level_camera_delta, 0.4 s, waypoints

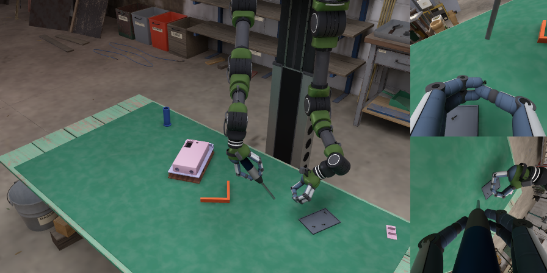R 188 996 1239, 59 78 -19, 81 -58 10, 26, tips 0 -25 145, 12 18 146, -12 19 146. L 357 1134 1230, -65 58 -50, -39 32 87, 0, tips 0 3 128, 12 -2 130, -12 -3 130. Base. Camera 1231, -1 55 84, 100 1 0

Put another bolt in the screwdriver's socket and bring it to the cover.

R500499500500500500485t500520493i500481492m500485495 L489494499524488507500t500498499i500503498m500504498 B500500500
